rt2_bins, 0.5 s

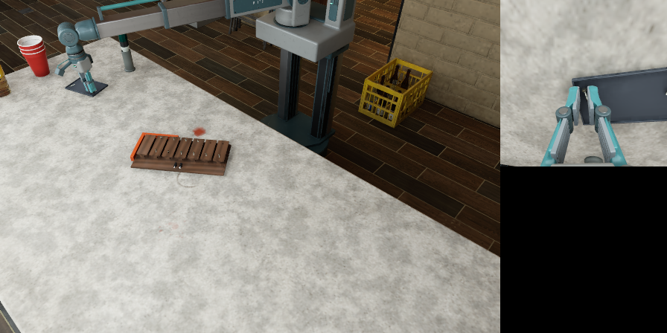R 880 -349 33, -7 7 -100, 20 -98 -8, 10. Base. Camera 1465 1122 936, -52 -51 -68, -70 72 0

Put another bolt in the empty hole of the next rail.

0 127 128 120 128 128 124 228 128 128 128
